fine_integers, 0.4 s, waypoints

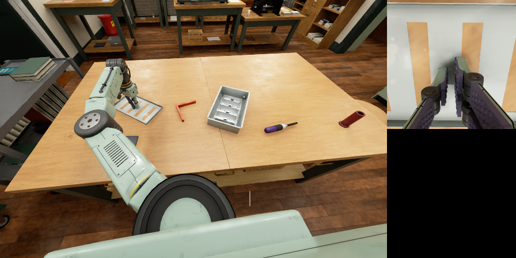R 857 261 778, 0 0 -100, 60 80 0, 7. Base. Head -8 54. Camera 228 -10 1339, 58 -8 -81, -14 -99 0
85691,26059,77848,-9858,-29793,18,735,0,0,0,-1379,9415

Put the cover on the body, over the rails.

85518,25464,82931,-9580,-29897,26,8,-2,1,2,-1377,9415
